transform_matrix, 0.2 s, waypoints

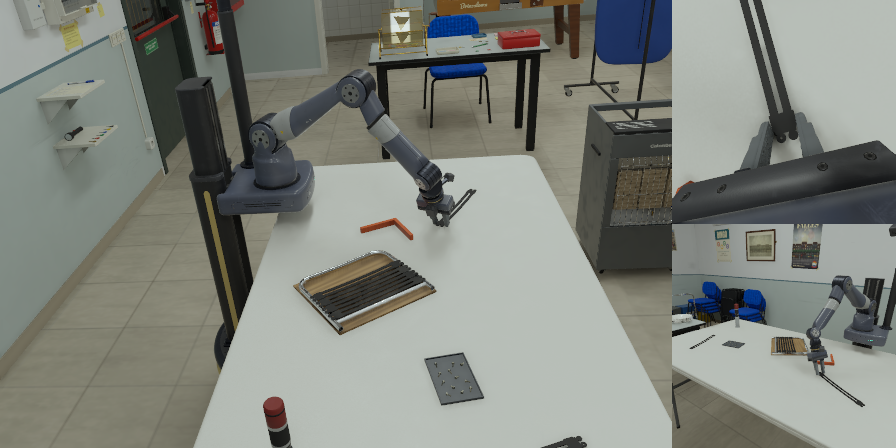R 612 -97 17, 19 36 -91, 89 -46 0, 31. Base. Camera 516 -1842 986, -13 87 -48, 99 9 -10
matrix: 0.420 0.887 0.191 0.612 0.811 -0.462 0.360 -0.097 0.408 0.004 -0.913 0.017; gripper: 0.031
base: 0.000 0.000 0.000

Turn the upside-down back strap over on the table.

matrix: 0.420 0.887 0.192 0.612 0.810 -0.462 0.360 -0.097 0.408 0.004 -0.913 0.017; gripper: 0.044
